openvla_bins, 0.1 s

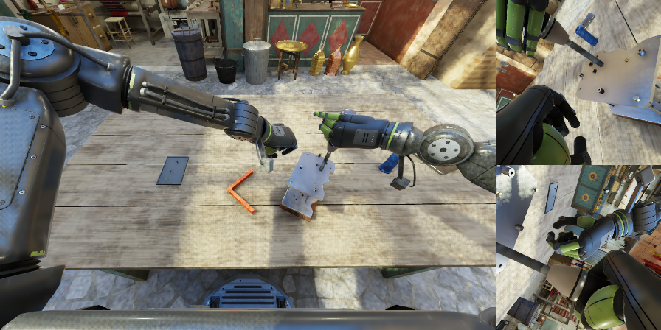R 216 -103 479, -16 -49 86, -98 14 -10, 0, tips 15 43 122, 21 49 125, 4 44 121, -12 47 122, -28 89 109. L 97 -30 550, 3 41 91, -95 31 -10, 4, tips 17 -33 107, 18 -61 108, 7 -43 74, -10 -40 66, -21 -39 60. Base. Head 0 50. Camera 580, 0 -64 -77

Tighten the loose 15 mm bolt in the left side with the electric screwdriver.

128 127 127 130 128 128 0 128 128 128 128 128 128 128 128 128 128 128 128 128 128 128 128 128 128 128 128 128 12 128 128 128 128 128 128 128 128 128 128 128 128 128 128 128 128 128 128 128 128
